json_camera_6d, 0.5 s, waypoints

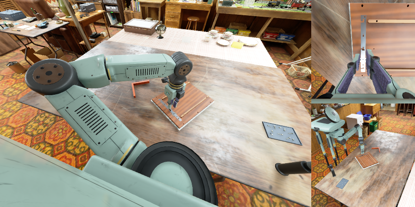R 88 6 572, 0 60 80, 79 -49 37, 16. Base. Head 19 53. Camera 1301, 0 -60 -80
{"arm": {"position": [0.088, 0.006, 0.572], "rotation": [-0.609, -0.636, 0.474, 0.794, -0.487, 0.365], "gripper": 0.016}, "base": [0.000, 0.000, 0.000], "head": [0.326, 0.932]}

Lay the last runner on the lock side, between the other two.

{"arm": {"position": [0.087, 0.006, 0.573], "rotation": [-0.609, -0.635, 0.475, 0.793, -0.487, 0.365], "gripper": 0.016}, "base": [0.000, 0.060, 0.004], "head": [0.326, 0.932]}
